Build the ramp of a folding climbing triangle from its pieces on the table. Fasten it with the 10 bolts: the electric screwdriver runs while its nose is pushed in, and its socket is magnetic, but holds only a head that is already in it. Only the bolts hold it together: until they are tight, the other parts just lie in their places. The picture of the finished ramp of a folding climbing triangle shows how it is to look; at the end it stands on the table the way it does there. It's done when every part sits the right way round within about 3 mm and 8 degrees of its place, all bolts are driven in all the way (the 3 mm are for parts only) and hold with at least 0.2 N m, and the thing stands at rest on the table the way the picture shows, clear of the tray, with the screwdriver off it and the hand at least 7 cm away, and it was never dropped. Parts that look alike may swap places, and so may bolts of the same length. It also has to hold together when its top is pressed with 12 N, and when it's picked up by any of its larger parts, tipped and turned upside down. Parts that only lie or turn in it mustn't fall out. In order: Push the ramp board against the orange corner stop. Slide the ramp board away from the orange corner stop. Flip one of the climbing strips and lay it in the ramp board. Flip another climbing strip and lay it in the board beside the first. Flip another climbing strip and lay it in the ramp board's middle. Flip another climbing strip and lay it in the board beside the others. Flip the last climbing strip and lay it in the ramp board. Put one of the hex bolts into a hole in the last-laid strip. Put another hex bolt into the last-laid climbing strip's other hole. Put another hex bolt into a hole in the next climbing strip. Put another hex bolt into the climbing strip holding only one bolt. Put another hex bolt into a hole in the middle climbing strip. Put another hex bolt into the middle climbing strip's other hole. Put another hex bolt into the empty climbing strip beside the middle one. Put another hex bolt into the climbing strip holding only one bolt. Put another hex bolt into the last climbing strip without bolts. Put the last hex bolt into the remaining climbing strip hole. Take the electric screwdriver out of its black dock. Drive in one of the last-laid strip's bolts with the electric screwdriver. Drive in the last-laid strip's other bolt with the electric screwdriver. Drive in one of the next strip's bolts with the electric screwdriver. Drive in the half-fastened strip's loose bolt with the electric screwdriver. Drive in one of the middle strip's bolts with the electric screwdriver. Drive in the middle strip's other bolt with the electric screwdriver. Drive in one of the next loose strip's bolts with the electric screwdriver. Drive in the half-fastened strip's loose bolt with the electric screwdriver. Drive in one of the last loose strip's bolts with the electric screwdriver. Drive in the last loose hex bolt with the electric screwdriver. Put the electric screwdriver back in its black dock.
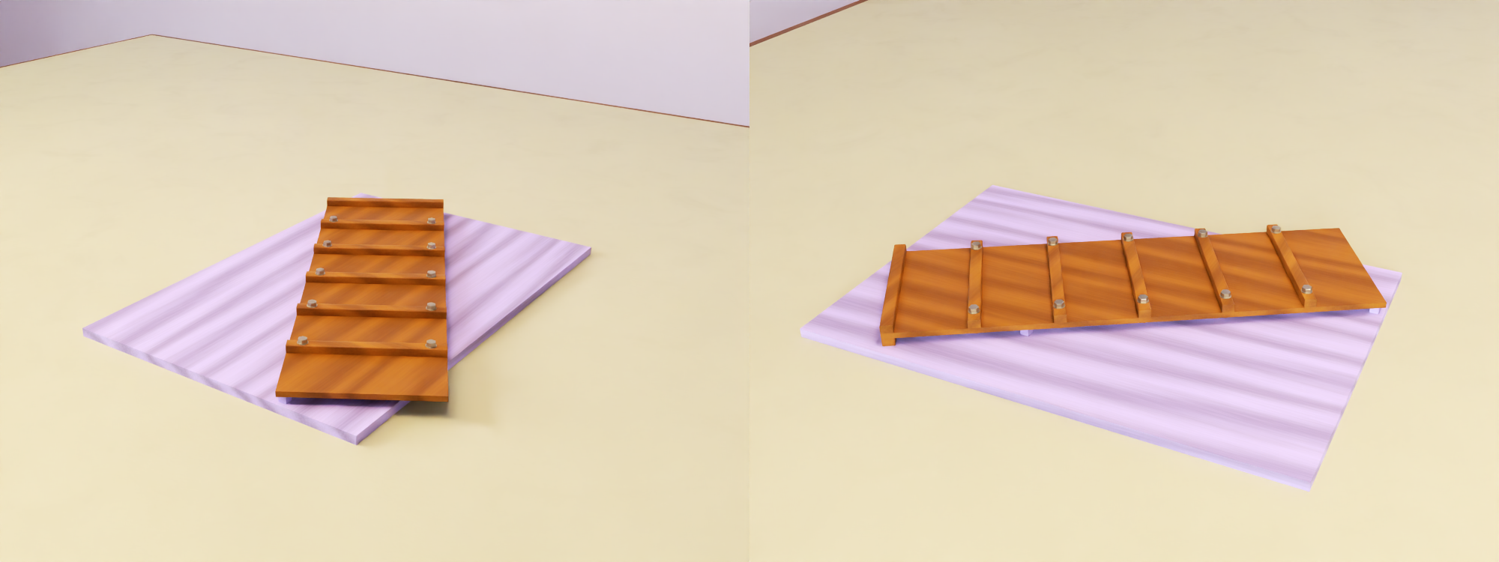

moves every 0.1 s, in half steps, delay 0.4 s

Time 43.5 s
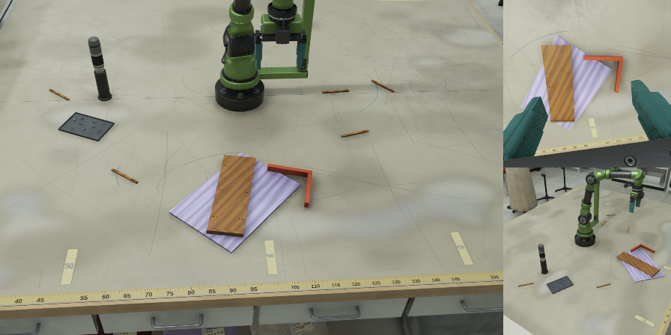C544 R525685537500600500600500507094e504641610

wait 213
R498504499500498500500
R498512493500492500500
R495526484500484500500
R491548473500470500500
R488570463500460500500
R486586452500450500500
R486596449500446500476
R486598449500444500500
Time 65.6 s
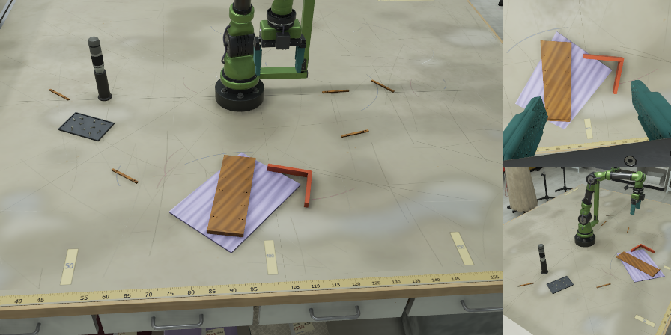C544 R525689534500600500599500516094e504641609

R488598450498446499500
R486600452498448499500
R486600452498448499500
R485600453499448502500
R487602455499448502500
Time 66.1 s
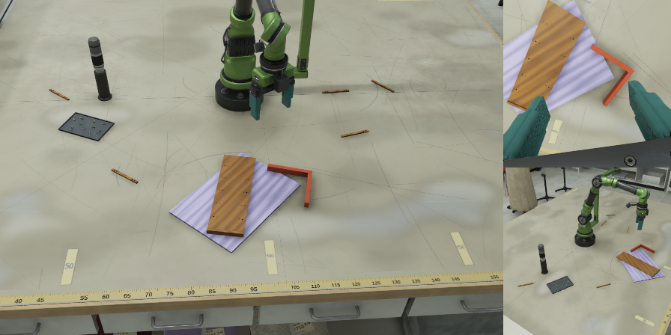C544 R521713521500600501580499559081e505644598

R490602454498450499500
R488598456498452499500
R489588462498458499500
R491574468500466500500
R493552477499476502500
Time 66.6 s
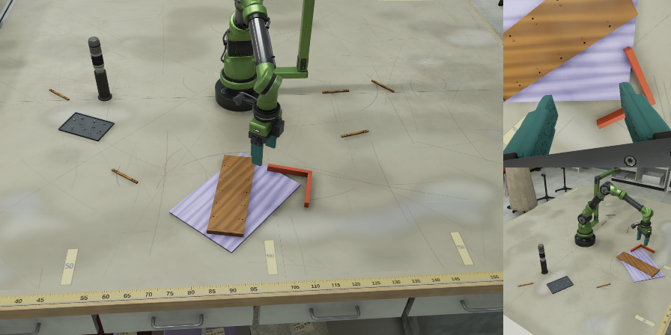C544 R517741509500600501543499590070e505653581

R495530486497486500500
R498512493
hold
R500500500500500500500
hold
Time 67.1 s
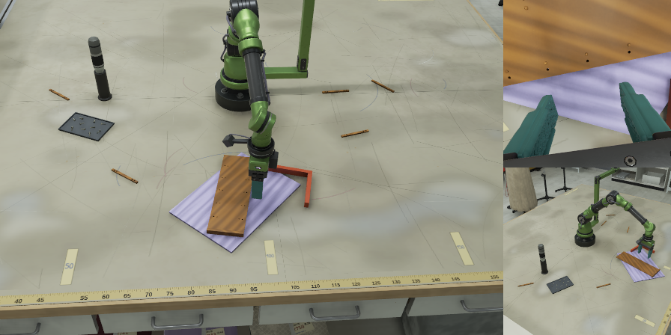C544 R514760501500600501513499599070e503664567

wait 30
R502504501
R502510501
R500522503
R499530504
R495532506
R494528505
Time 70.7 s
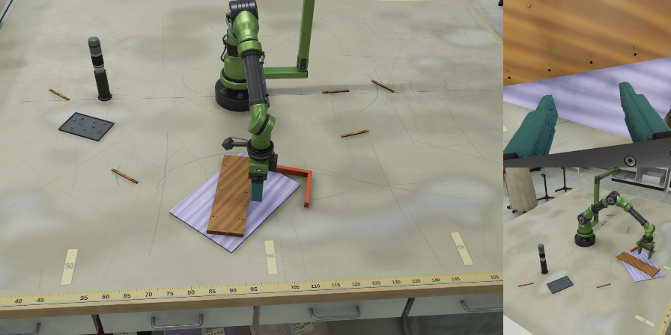C544 R514762500500600500512500599070e502665566

R493520502
R494512501
R497506500
hold
R500500500
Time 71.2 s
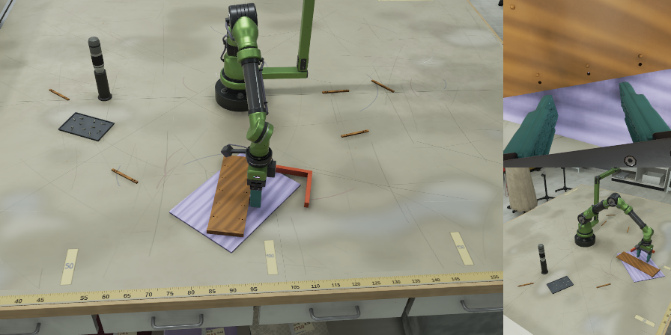C544 R513769501500600500512500599070e502667564

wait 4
R499500502
R497500500
R494500501
R494500501
R496500502
R493500502
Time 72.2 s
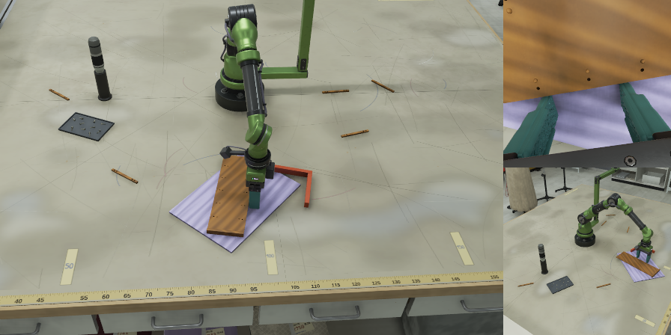C544 R513770502500600500512500599070e502667564

R490500503
hold
R486500505
R484500505
R481500505
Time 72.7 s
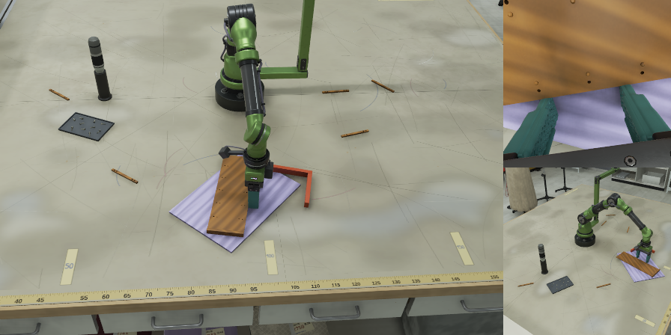C544 R512770502501600500512500599070e501667564

R475502506
R471502508
R467502510
R500500500500500503500
R498502499502500504500
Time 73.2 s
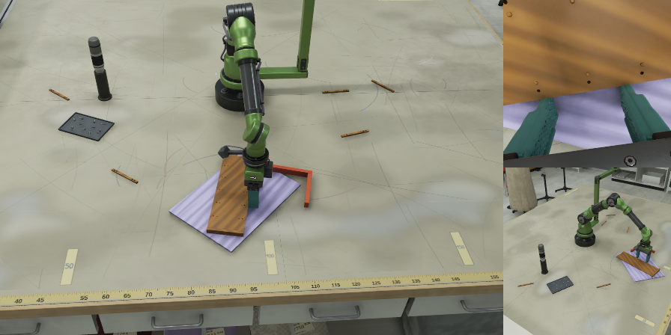C544 R512770502502600499512501599069e500667564

hold
hold
hold
hold
hold
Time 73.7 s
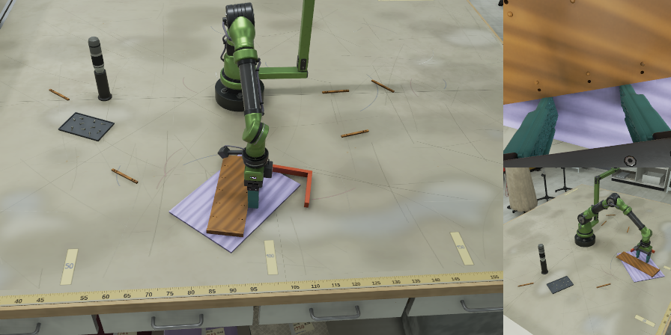C544 R512770502502600499512501599070e500667565

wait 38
R500500500502500501460
R501500498502500504460
R502498497500500503460
R506494489497498500500
R507492478496498499460
R505494461494500501460
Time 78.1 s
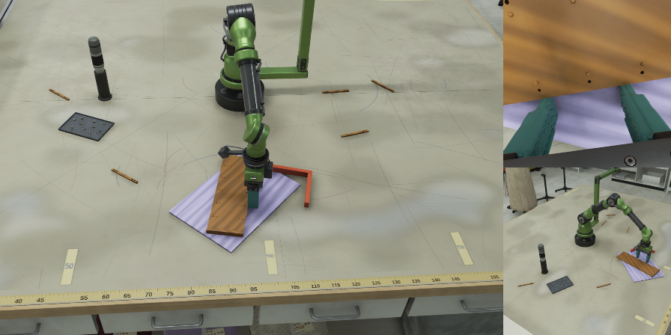C544 R512770502501600500512500599070e501667564

R501494446490500503467
R497496435489500502500
R493498430488500503500
R491498426488502503500
R493498424486500502500
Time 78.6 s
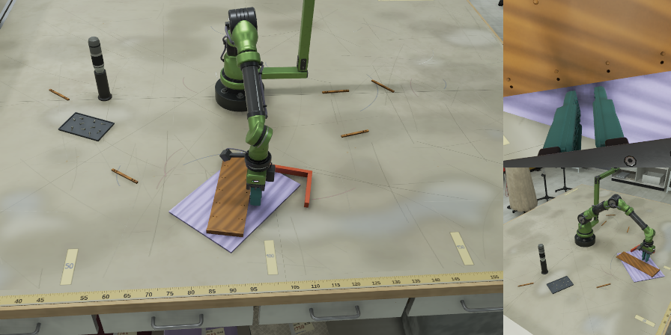C544 R513769495499600497511503599011e502669563

R492500431486500502500
R491502443489500502500
R492504458492500501500
R489508472494500501500
R492508484
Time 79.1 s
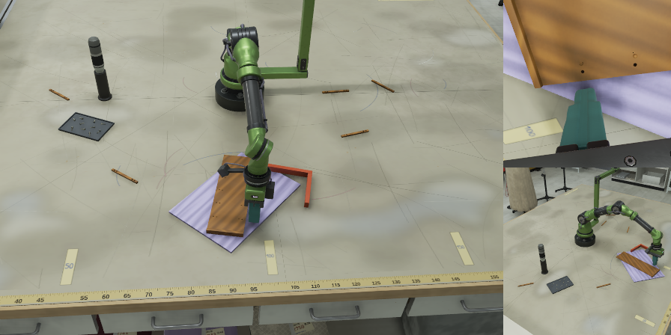C544 R511768476497599486511515598000e503679556

R494508495
hold
hold
hold
hold
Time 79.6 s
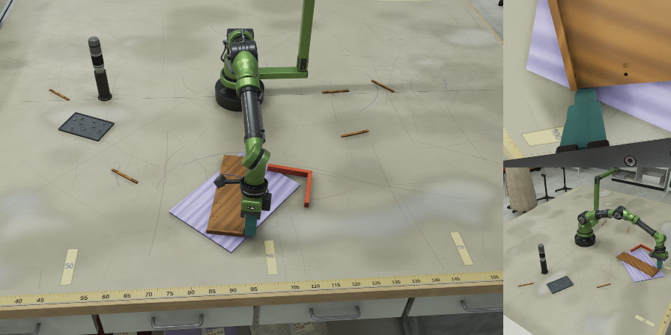C544 R509770468496598481511520597000e503687552

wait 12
R497500500
hold
R496500502
R496500502
R496500502
R493500502
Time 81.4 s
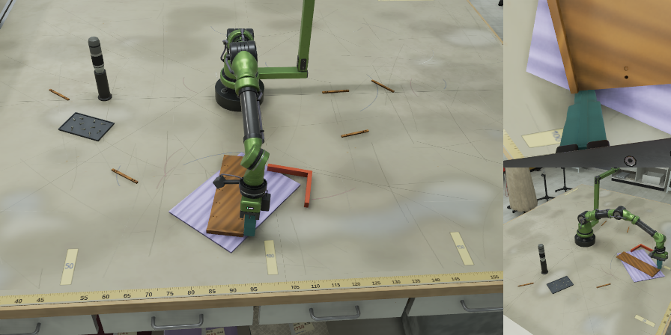C544 R508770468496598481511520597000e503687552

R490500503
hold
R489500502
R486500502
R485500503
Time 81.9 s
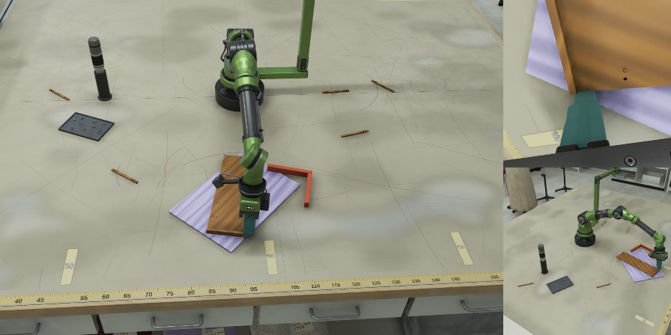C544 R508770468497598480511520597000e502686552

R482500504
hold
R479502504
R476502505
hold
R474502505
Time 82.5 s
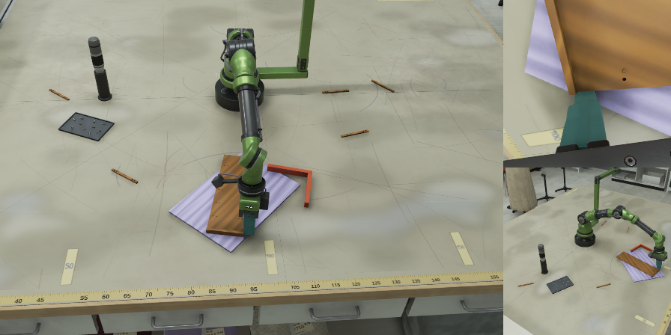C544 R508770468498598480511520597000e501686552

hold
R472502507
R470502507
R468502506
R465502506
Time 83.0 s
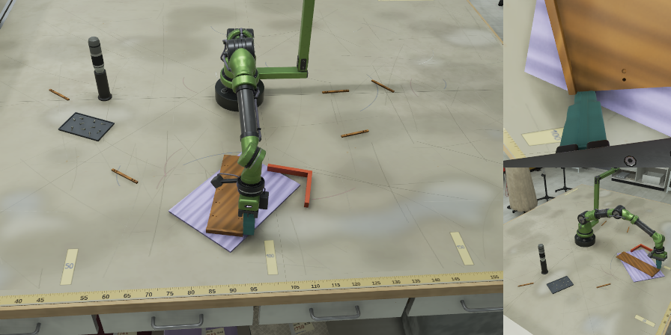C544 R508769468499598480510520597000e501685553

hold
R465504506
R465504506
hold
R465502506
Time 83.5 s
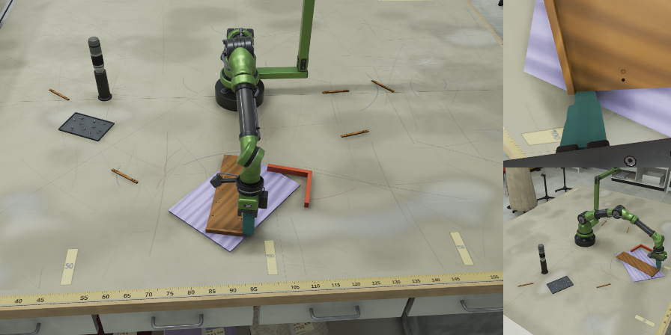C544 R508769469500598479510521597000e500685553

hold
hold
hold
hold
hold
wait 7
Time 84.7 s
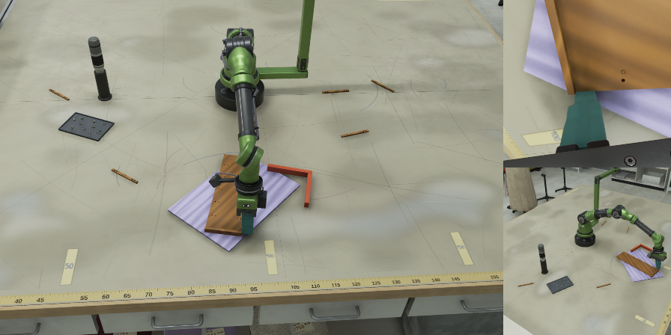C544 R507769469500598479510521597000e500684553

hold
hold
hold
hold
hold
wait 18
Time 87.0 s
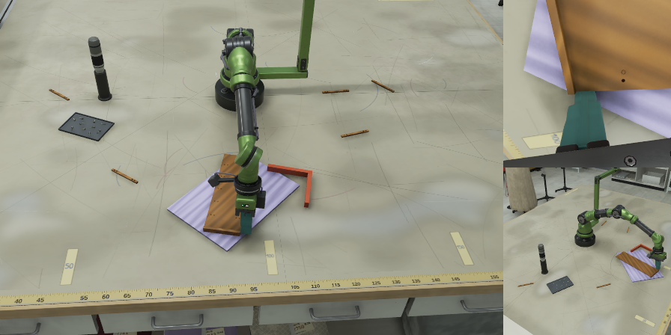C544 R506770469499598480511520597000e500684553

hold
R480502503
R484502501501502506500
R493500500
R504496498
R508486499
R508474499499500502500
R486470502496500502500
R457478507492500501500
R427488513487502500500
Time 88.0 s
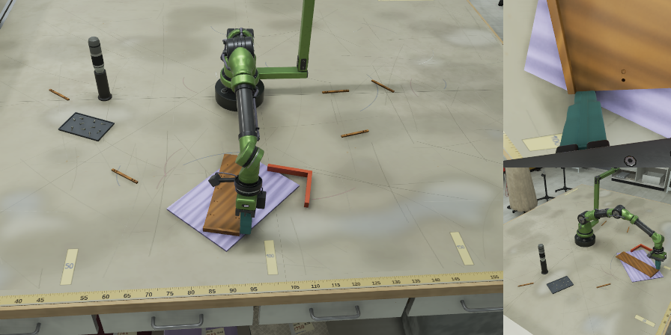C544 R506769469497598480511520597000e501685553

R411494515486502502500
R402498516483502502500
R402500516483500502500
R413504514486500502500
R437514510489500502500
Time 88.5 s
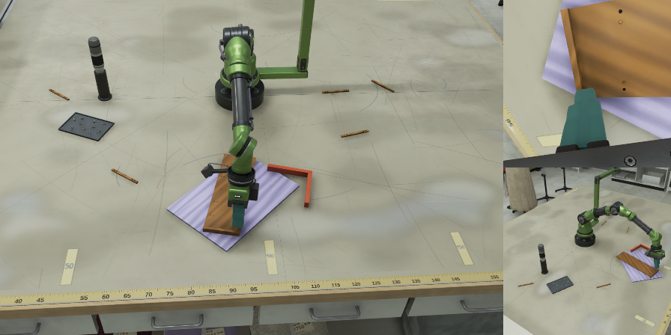C544 R498764470496597474511526596000e497677557

R465522506
R490524503
R506520499
R508512499
R506506499
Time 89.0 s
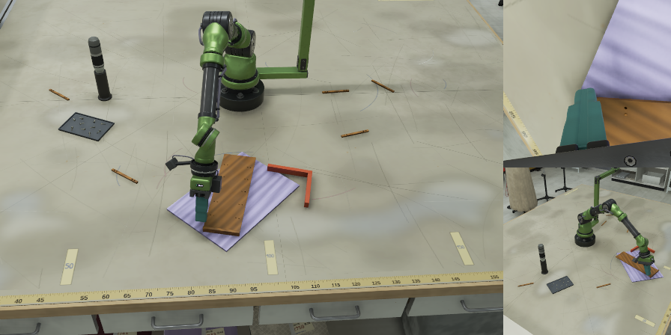C544 R475765474494592461511539591000e485671563

hold
hold
hold
hold
hold
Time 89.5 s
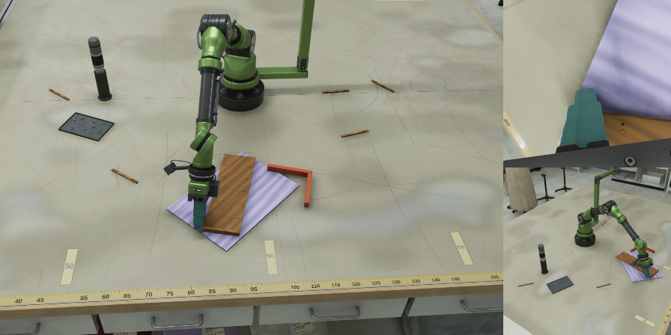C544 R475769474494592461511540591000e485673561

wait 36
R500496500
R497492500
R498482503498504499500
R498470509500508497500
R507462523503518492500
R518458542507532485500
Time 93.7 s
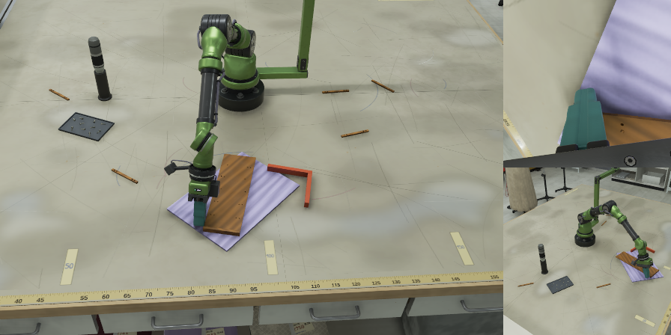C544 R475769474493592461511539591000e485673561

R534464561509550479500
R545472577509564474500
R550480586511572473500
R551486592513576473520
R552490593514578475500
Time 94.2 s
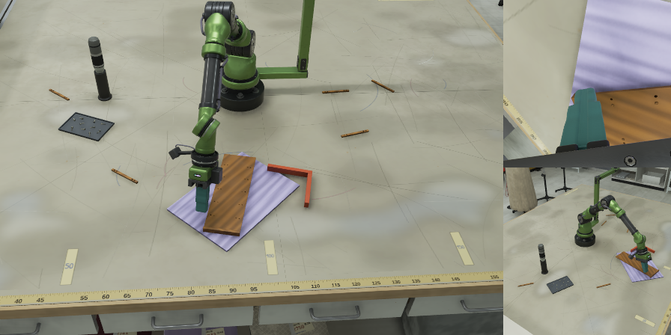C544 R478760481494593464531536588000e487666566

R552496593515578477500
R552500593516578479500
R552504593516580482500
R554508591517580485500
R554512591515580487500
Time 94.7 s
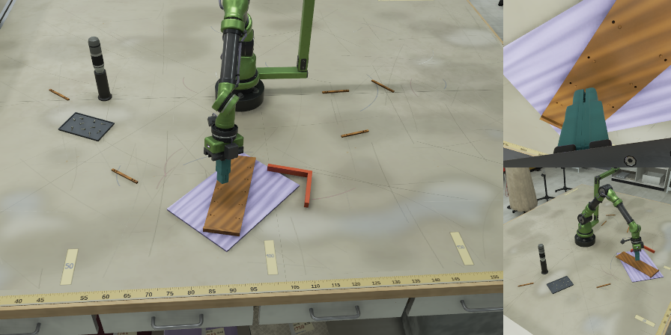C544 R491755504497597477586514549007e498654579

R550518589516578489500
R549522588516576492500
R541526574514564495500
R533528555510550497500
R519524535507532498500
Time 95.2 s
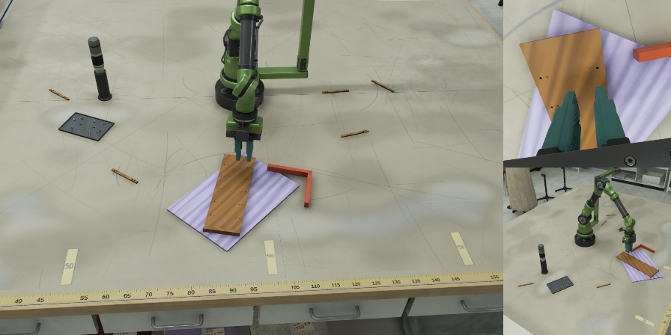C544 R505757529500600492598498478020e506648590

R509516517504516498500
R502510507
R502504501
R500500500
hold
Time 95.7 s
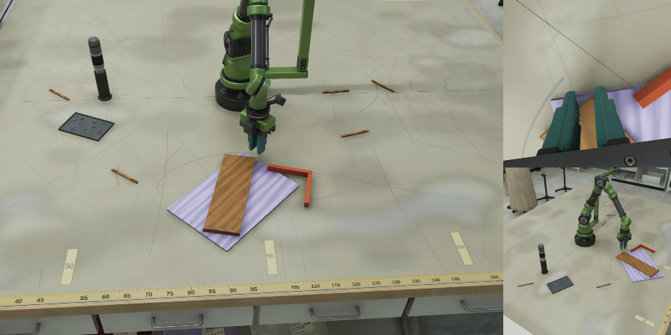C544 R514763544502600501577499437020e511646594

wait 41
R500506500
R500514500
R497522498
R494528495
R493522492
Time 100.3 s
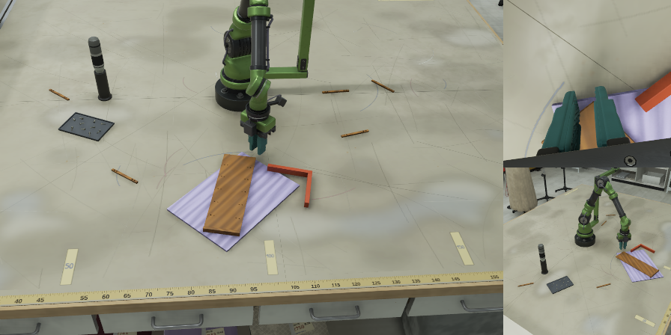C544 R514764545502600501577499436020e511647594

R495512494
R495504494
R495502494
R493500492
R492500494
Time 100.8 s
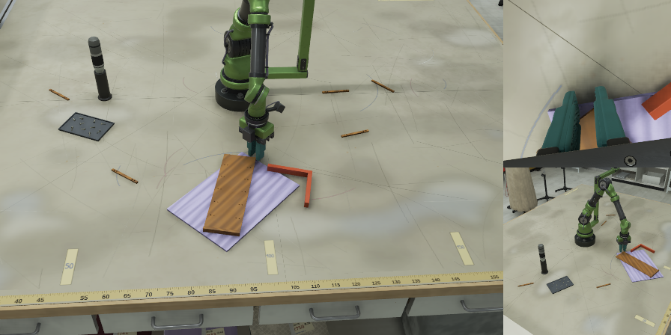C544 R513770544502600501577499436020e512649589

R490500493
hold
R489500492
hold
hold
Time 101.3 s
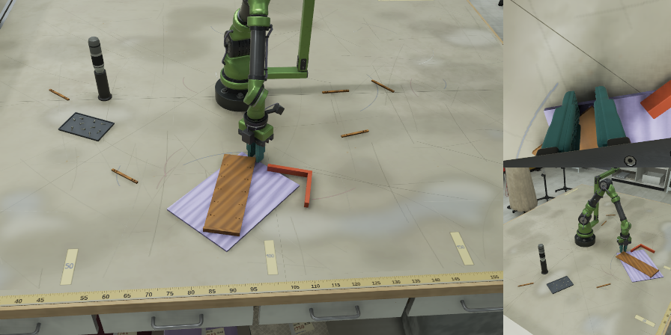C544 R513770543503600502577499436020e512650588

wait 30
R489500492
R488500489
hold
R487500487
R485500486
hold
R484500485
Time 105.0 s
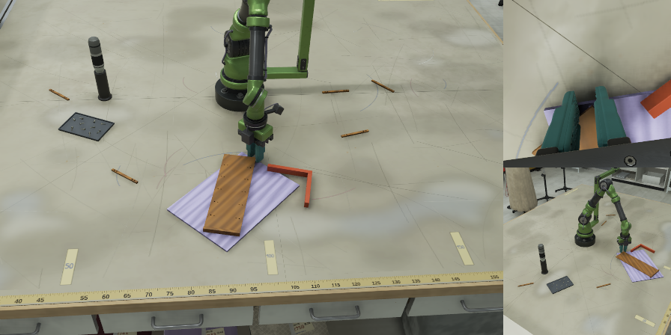C544 R513770543504600502577499436021e511650587

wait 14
R484500485
hold
hold
hold
hold
hold
hold
hold
hold
hold
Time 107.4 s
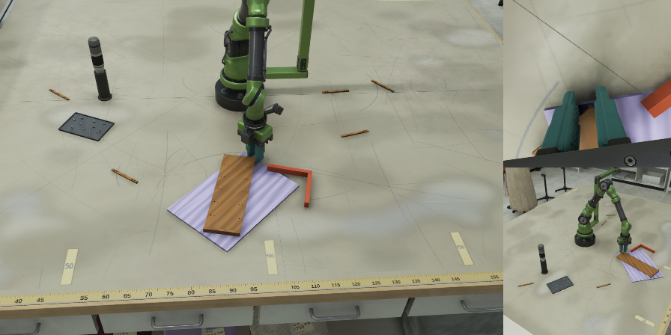C544 R513770543504600503577499436021e511650587

hold
hold
hold
hold
R482500484
hold
hold
hold
hold
hold
hold
hold
hold
hold
R483500482
hold
R482500481
hold
hold
hold
hold
hold
hold
hold
hold
hold
hold
hold
hold
hold
hold
hold
hold
hold
hold
hold
R482500481
hold
hold
hold
hold
hold
hold
hold
hold
hold
hold
hold
hold
hold
hold
hold
hold
hold
hold
R482500481
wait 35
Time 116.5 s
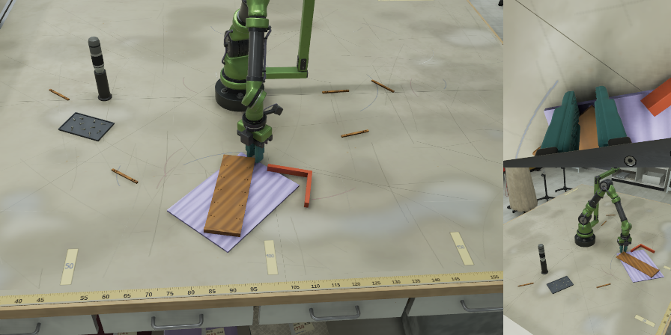C544 R513770542504600504577499436021e511650586

R485500483
R487500487
R492496491
R498488499
R500474500495502504500
R496458492495508504500
R485452473493514502500
R470458444489524502500
R454466422484534501500
R446476409483540499500
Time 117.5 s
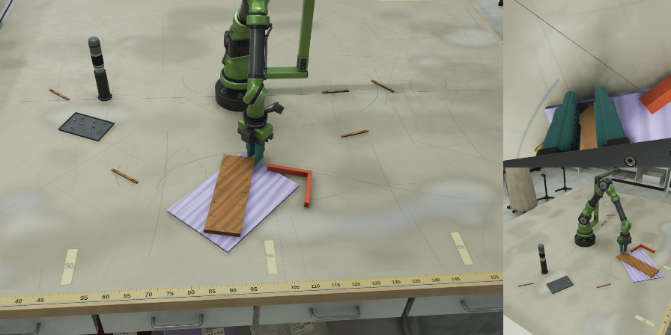C544 R513768542503600501576499436020e511649589

R444484405482540497480
R442490401481542495500
R441496400481542495500
R441500400481540495500
R441504402479540494500
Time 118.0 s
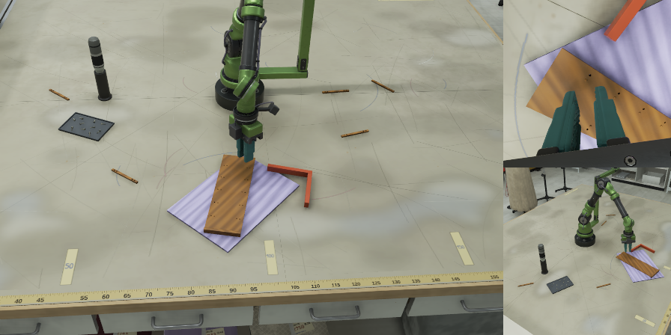C544 R504758527501600490558492419020e510648590

R443510404479540491500
R443516406478540489500
R445522408478538489500
R449528416482534491500
R461536435486524492500
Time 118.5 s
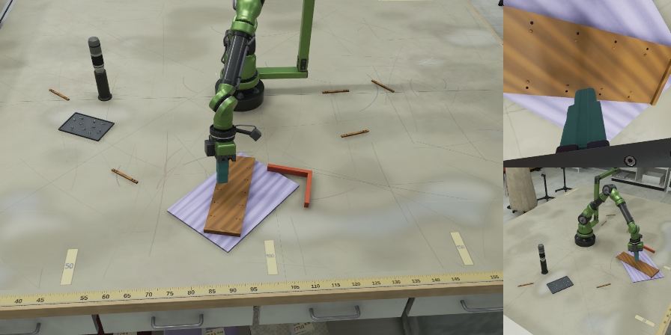C544 R488757500498596474524475406000e507656576

R479538459489516494500
R496534479
R508526493
R508514499
R507506498
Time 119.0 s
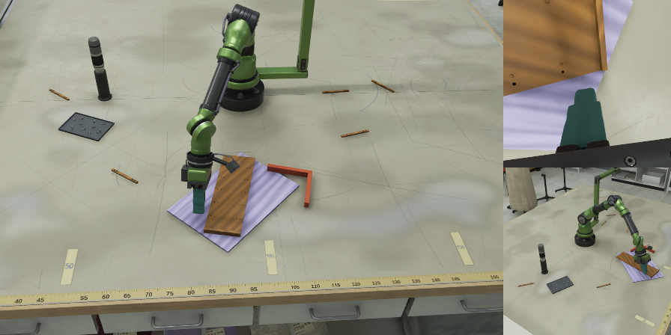C544 R474763478496591460491460409000e501670562

R504502498
hold
hold
hold
hold
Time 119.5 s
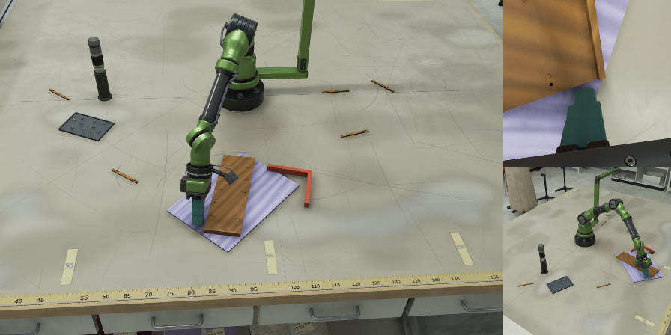C544 R474769475495590458488457410000e501673559

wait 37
R502500501
R503502502
R506502502
R507502500
R508500499500498500500
R508500496
R509500494500498500500
R512500494501496498500
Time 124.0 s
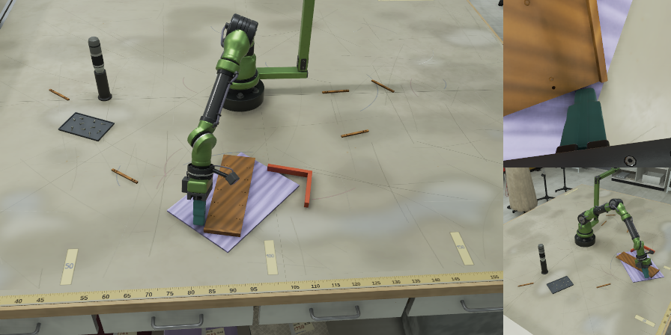C544 R475769475495590458488457410000e501673559

R513500493500496497500
R516500492500494497500
R518502493
R520502493500494497500
R523500493
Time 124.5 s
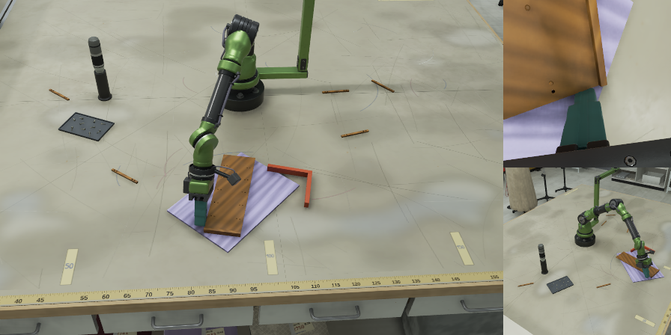C544 R476769475495591458489458410000e502674559

R526500489500494497500
R530500487
R534500485499492494500
R537500485498492493500
R541500483498492493500
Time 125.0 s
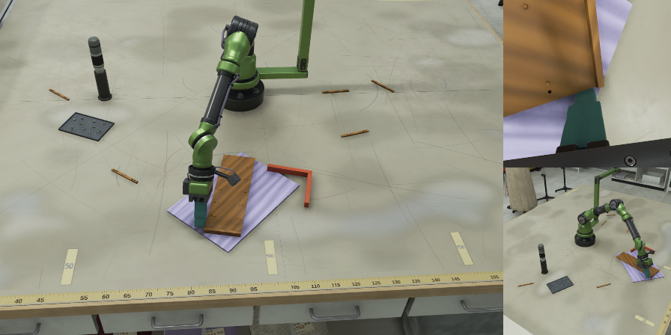C544 R476769474496591458492458410000e502674559

R543500483498490493500
R549500482
R552500482497490490500
R556500480497488490500
R549502485499490492500
